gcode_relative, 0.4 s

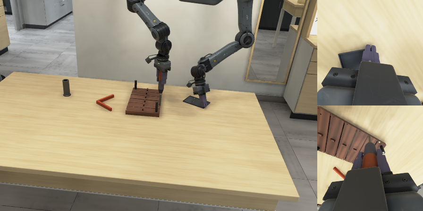R 474 -52 190, 0 0 -100, 54 84 0, 34. L 323 182 20, 22 36 -91, 86 -52 0, 2. Base. Camera 1960 490 893, -82 -30 -48, -38 93 6

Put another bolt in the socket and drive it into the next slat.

T1 G91 G1 X-1.2 Y0.4 Z-0.5 A0.0 B0.0 C0.0 S0.0
T2 G91 G1 X0.0 Y0.0 Z0.0 A0.0 B0.0 C0.0 S0.0
